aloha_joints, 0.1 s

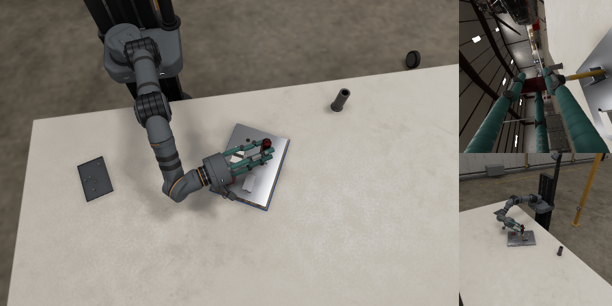R joints -31 22 68 67 48 116 66, 582 441 164, -26 97 1, 49 14 -86, 45. Torso joints 605. Base. Camera 935 288 1002, -40 4 -92, 14 99 -2
[-0.541, 0.382, 1.183, 1.166, 0.830, 2.029, 1.154, 0.35, 0.605, 0.000, 0.000, 0.000]

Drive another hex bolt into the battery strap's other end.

[-0.541, 0.379, 1.191, 1.159, 0.830, 2.020, 1.160, 0.23, 0.605, 0.000, 0.000, 0.000]
